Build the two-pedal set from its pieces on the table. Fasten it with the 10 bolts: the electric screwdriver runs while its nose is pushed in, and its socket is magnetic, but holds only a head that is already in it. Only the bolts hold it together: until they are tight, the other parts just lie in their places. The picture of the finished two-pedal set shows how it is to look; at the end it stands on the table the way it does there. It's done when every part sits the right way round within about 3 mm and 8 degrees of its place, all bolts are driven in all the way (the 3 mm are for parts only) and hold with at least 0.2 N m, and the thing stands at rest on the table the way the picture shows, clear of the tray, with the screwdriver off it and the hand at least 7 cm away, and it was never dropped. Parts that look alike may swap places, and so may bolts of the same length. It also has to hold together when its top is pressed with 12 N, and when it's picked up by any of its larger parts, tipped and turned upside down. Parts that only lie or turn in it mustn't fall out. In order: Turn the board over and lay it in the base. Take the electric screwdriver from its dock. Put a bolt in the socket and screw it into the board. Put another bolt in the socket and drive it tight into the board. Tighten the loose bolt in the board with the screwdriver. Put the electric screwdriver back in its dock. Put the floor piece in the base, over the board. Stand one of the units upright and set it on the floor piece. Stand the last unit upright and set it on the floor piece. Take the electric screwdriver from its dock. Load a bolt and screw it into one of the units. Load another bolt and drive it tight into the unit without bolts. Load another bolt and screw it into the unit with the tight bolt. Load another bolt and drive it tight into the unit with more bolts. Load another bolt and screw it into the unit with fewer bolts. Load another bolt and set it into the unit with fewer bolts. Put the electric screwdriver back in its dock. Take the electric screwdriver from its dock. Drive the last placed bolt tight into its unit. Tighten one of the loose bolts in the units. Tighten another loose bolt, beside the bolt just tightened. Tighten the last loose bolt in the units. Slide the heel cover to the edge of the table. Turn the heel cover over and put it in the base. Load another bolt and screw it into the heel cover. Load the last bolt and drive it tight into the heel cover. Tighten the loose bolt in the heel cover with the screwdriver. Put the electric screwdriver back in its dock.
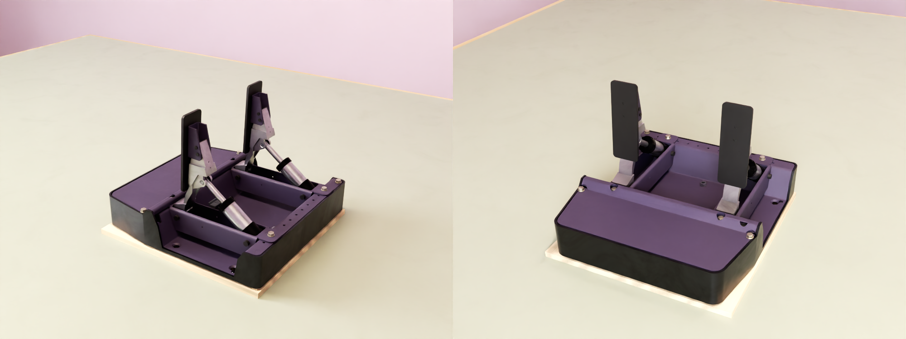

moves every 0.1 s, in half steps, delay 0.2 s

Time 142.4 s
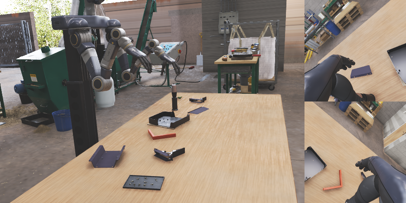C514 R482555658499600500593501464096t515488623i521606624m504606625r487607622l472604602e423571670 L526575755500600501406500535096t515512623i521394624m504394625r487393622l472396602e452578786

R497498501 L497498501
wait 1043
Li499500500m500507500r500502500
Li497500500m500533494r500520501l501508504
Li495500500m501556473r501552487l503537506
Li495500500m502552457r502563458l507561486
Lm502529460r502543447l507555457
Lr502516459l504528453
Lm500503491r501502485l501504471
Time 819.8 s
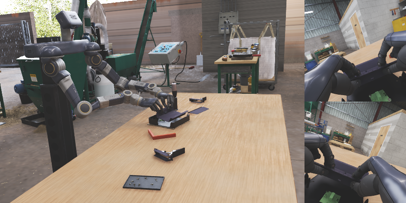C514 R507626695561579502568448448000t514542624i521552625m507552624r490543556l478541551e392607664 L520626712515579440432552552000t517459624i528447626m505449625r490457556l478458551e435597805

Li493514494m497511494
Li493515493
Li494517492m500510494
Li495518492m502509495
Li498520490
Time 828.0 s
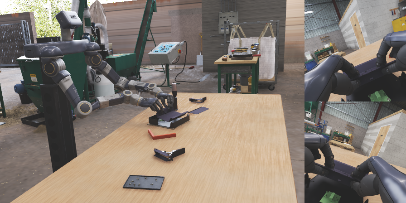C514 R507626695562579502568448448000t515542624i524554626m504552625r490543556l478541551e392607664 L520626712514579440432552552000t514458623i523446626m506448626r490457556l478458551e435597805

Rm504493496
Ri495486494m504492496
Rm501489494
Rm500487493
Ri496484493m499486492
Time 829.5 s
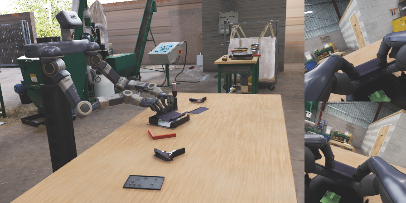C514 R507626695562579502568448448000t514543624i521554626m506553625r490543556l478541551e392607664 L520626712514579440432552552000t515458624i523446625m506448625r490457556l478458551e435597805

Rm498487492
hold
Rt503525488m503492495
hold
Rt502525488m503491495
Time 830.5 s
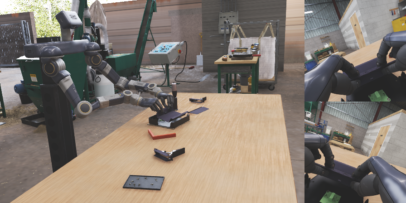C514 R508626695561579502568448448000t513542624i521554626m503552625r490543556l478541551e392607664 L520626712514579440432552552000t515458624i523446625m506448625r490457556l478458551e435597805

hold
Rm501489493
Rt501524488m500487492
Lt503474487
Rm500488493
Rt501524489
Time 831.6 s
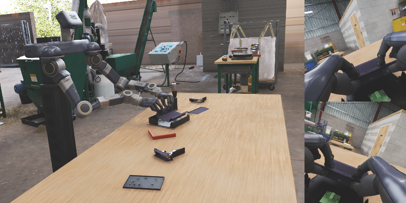C514 R508626695561579501568448448000t514542624i521553625m508552625r490543556l478541551e392607664 L520626712514579440432552552000t515458624i523446625m506448625r490457556l478458551e435597805

Ri500482491
Rm499488492
Ri501481491m501490494
Rt500525488i499485493m502492496
Ri498487494m503493497
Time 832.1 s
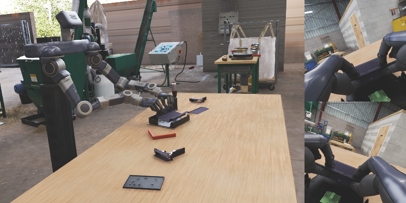C514 R508626695562579501568448448000t514541624i521553625m503551624r490543556l478541551e392607664 L520626712514579440432552552000t515458624i523446625m506448625r490457556l478458551e435597805

Ri497488495m500490494
Ri496490496m500488493
Ri496488495
Rm500489493
Rm497486491
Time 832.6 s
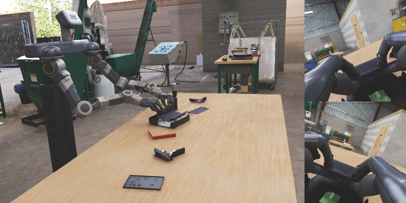C514 R507626695561579501567448447000t515542624i525554626m505552625r490543556l478541551e392607664 L520626712515579440432552552000t515458624i523446625m506448625r490457556l478458551e435597805

hold
Rm498487492
Ri496487494m500489494
Lm499511494
Rm498487492
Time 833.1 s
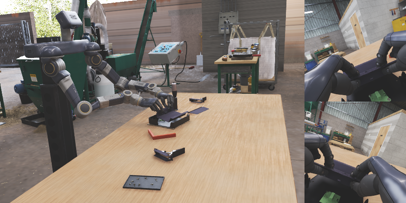C514 R507626695561579501568448447000t515542624i525554626m505552625r490543556l478541551e392607664 L520626712514579440432552552000t515458623i523446625m506448625r490457556l478458551e435597805

Rm500488493
Ri496486494m501490494
hold
Rm497486491
Rm499488493
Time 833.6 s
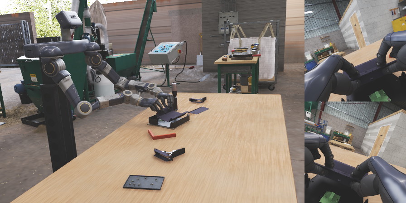C514 R507626695561579501568448447000t515542624i524554626m507552625r490543556l478541551e392607664 L520626712514579440432552552000t515458624i523446625m508448625r490457556l478458551e435597805

Ri497485494
hold
Rm503492496
Ri496487494m504493497 Li496519491
Rm503492496
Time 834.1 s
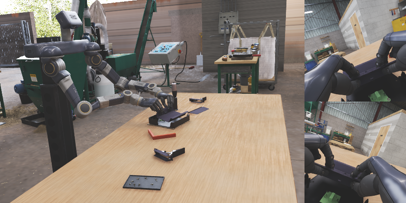C514 R507626695562579502568448447000t513542624i525554626m501552624r490543556l478541551e392607664 L520626712514579440432552552000t515458624i523446625m508448625r490457556l478458551e435597805

Rt500524489m500488493
Ri495486494m499487492
hold
Ri496485494m501490494
Rt502524489i497484493m504492496
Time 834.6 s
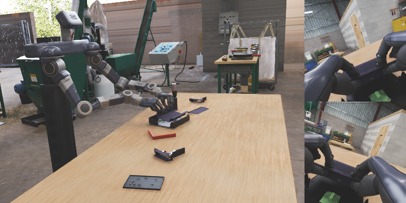C514 R507626695561579501567448447000t514542623i525554626m504552625r490543556l478541551e392607664 L520626712514579440432552552000t515458624i523446626m508448625r490457556l478458551e435597805

hold
Rt501524489i495485494m502490494
Ri494487495m500488493
R497494501497498501500i494486494m499487492 L496496499499500502500m497512493
R497490501495500507500i496485493m497486492 L498496499497502508500
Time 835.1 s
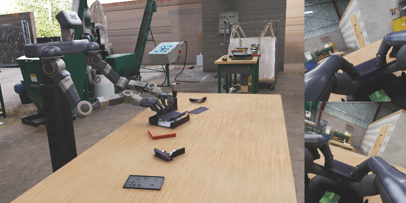C514 R507626695561579501567448447000t515542624i525554626m507552625r490543556l478541551e392607664 L520626712514579440432552552000t515458624i523446626m508448625r490457556l478458551e435597805

R499488502494502511500i497484492 L499498502494502511500
R501488503494502513500m501489494 L501498504494502513500m501510494
R499492504494500511500i495486494m498488493 L499500502494502511500
R497498503t500525488i493489495m497487491 L498502499
R495506502m499488492 L494506498m500511494
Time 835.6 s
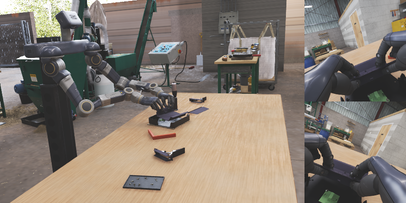C514 R508625695555583498571452448000t515541624i528553625m508552625r490543556l478541551e395605665 L520627712508578437429548551000t515458623i523447625m504449625r490457556l478458551e436596804

R496508499i495485493m503492495 L496506499
R496508499500500500500i496484493m498487493 L496508499
R496508499t501524489m496485491 L494508498m497511493
R496506499 L496506499m496512493
R496504499 L496504499
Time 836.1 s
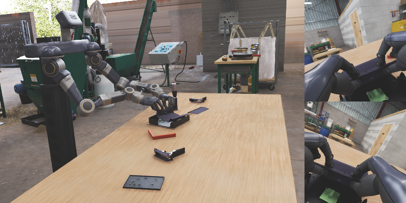C514 R507627696553585497572453449000t515542624i525554626m508552625r490543556l478541551e396605665 L520629712506577436428547551000t516458624i523447626m509448625r490457556l478458551e436597803

R498502499 L496502499i496518491m498511493
R499498497500496500500 L498500499500496500500m501510494
R499496496m497486491 Le504494506
R501496496501496498500t502525488 L499498497501496498500m498511493
R503496497499494497500 L499498497501496498500t502475488m499511494
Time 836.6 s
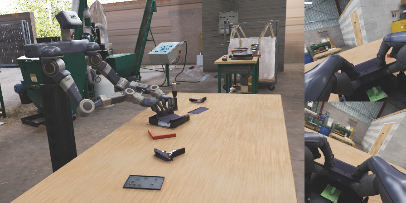C514 R507628696553585498573453450000t514542624i523553625m508552625r490543556l478541551e395605665 L520631712506577436427547550000t516458624i524447625m507448625r490457556l478458551e435598802

R502496494m498487492 L499498497500496500500
R501498496500496500500 L499496497500496500500m497512493
R501498496500496500500 L497496497500496500500
Rm500489494
R499500497 L498500499m503509495
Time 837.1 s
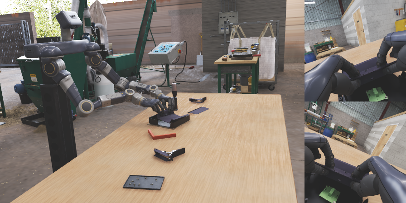C514 R509629695553585500575453453000t514542624i523553626m505552625r490543556l478541551e395606664 L520631712509577437425547547000t516458623i524447625m504448625r490457556l478458551e436597804

R498504499 L498504499
R496506499500498500500m498487492 L496506499m503510495
R496506499 L494506498t501475488m501511494
R496506499m497486491 L494508498
R497506501m496485490 L494508498
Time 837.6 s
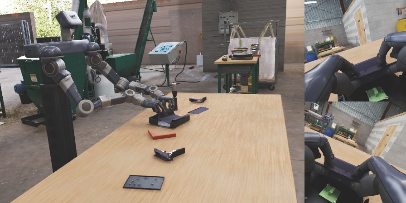C514 R509630694553585500576453454000t515542624i523553625m509552625r490543556l478541551e394606663 L520632712509577437425547546000t516458623i524447625m505448625r490457556l478458551e435598803

R497504501501502498500
R497500503m498487492 L496500501500502500500
R496498505500504500500t503526488m499489493 L497498503500504500500
R498496506500504500500m499488493 L497498503m497512493
R498496506500504500500 L497496503501504498500
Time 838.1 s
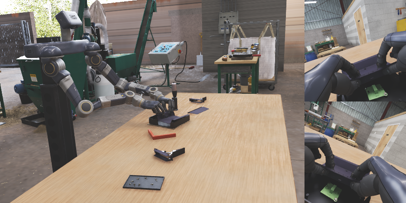C514 R509632695553585500575453453000t514541624i523553625m506552624r490543556l478541551e394606664 L520634712509577437425547547000t516458624i524447625m508448625r490457556l478458551e435599802

R497496503m502492496 L497498503
R497496503499502497500t504526488m503493496 L499498504501504498500t502475488
R499498504501504498500m502492496
R499502504503502497500m500488493 L497500503503502497500
R497506501506500494500 L497500503506502496500
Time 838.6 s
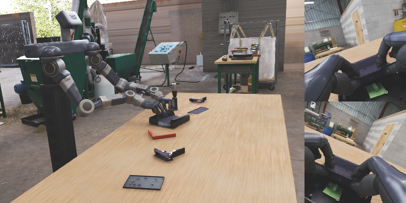C514 R508632696553585498573453451000t513542624i523553625m505552625r490543556l478541551e395606665 L520634713507577437427547549000t515458623i524447625m506448625r490457556l478458551e435599801

R496508499508500494500m498486492 L496500501508502494500
R498506499508500494500m496484490 L496500501508500494500
R498506499506500494500t504526488i497486494m496485490 L496500501506500494500
R498506499506500494500m499488493 L496500499506500494500
R498506499506500496500 L498500499506500496500
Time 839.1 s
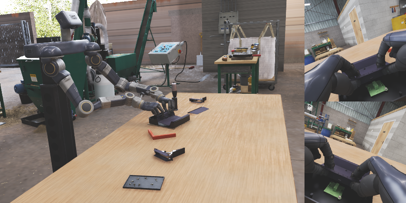C514 R508634696556583502571453447000t514541624i523552625m506552625r490543556l478541551e393607666 L520635713509580441429547553000t515458623i524447625m506448625r490457556l478458551e435598802

R498506499503500497500i497487494m498487492 L498500499503500497500
R499508497m496485491 L499502497
R501508498 L499502497
R501508496m498487492 L499502497
R501508496i497488494 L501504498
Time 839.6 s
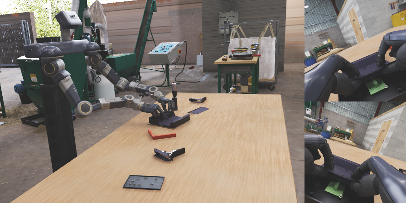C514 R508636696559581505569453445000t514541624i523552625m507552624r490543556l478541551e392608666 L520636713512582444431547554000t515458624i524447625m506448625r490457556l478458551e436598802

R501510496m499488493 L501504496
R501510496m500489494 L501504498
R500508494t505526488m501491495 L501504498
R500508494m502492496 L499504497
Rm499488494 L499502497
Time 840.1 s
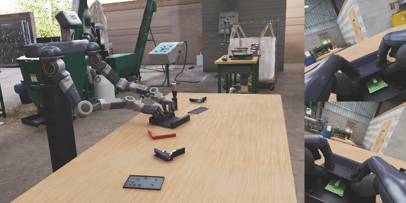C514 R509638696559581505569453445000t514541624i523552625m505552624r490543556l478541551e392608666 L521638712512582444431548554000t515458624i524447625m506448625r490457556l478458551e436599800

hold
R501504496500500500500m500489494
Rm503493496
hold
Rm501490495
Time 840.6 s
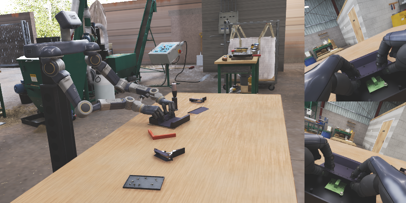C514 R509638696559580505569452446000t514541624i523552625m502551625r490543556l478541551e392607666 L521638712512582444431548554000t515458624i524448625m506448625r490457556l478458551e436599800

Rm499488493
R501504496
Rt503522490i498489495m500490494 L499502497t501478490i496514494m500510495
Rt502510497i499496498m504496498 Lt500490497i498506498m500504498
R499502496t501499500i500501500m503501500 L498500499t500501500i500499500m499500500
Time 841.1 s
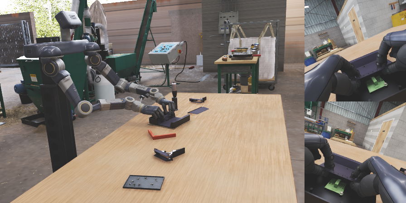C514 R509638696559580505569452446000t514541624i523552625m502552624r490543556l478541551e392607666 L521638712512582444431548554000t515458624i524448625m506448625r490457556l478458551e436599800

R498500499t500498500i499503500m501503500 Lt500502500i501498500m499498500
R497498501t500501500i499500500m500501500e506496496 L497498501t500499500i500501500m500501500
Rt500499500i500501500m500502500 Lt500501500i500499500m500499500
Rt500496500i500504500m500505500r500499501 L495494502t500504500i500496500m500496500
Rt500486499i500512500m500512500r500498503l500499504 Lt500514500i500488500m500486500r500502504l500502504
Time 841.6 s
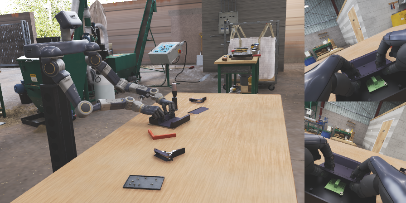C514 R509638696559580505569453446000t514539624i523554625m505554625r490543556l479541551e393607665 L521639712512582444431547555000t515460624i524446626m506447626r490457556l478458551e435599800

R496498499t501488500i500512501m501512501r500496505l500499503 Lt500513500i500487500m500487500r500503506l501502505
Rr500498508l500499505 Lt500509500i500491500r500502508l501502506
Rr500499506l500499504 Ll500501505
Rr500501505l500499504 Lr500500504
R496498499i500501500 Ll500500502
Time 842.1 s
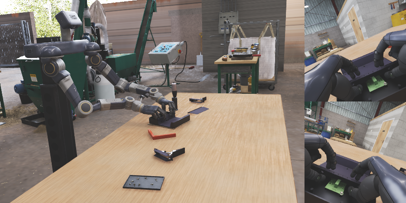C514 R509638696559580505569453446023t515527624i523566626m506566625r490540561l479540555e393607665 L521638713512582444431547554024t515473624i524434625m506434626r490460562l479461556e435599800

R490490499l500500502 L495490507t500501500
R484482499t500499500i500501500m500501500l500499502 L493480514i500499500m501499499r500500501
R478470497 L491470520e503484528
R474464495t500498500i500502500m500502500 L493462521t500503500i500497500m501497500
R476452490t500497500i500503500m500503500 L498450525
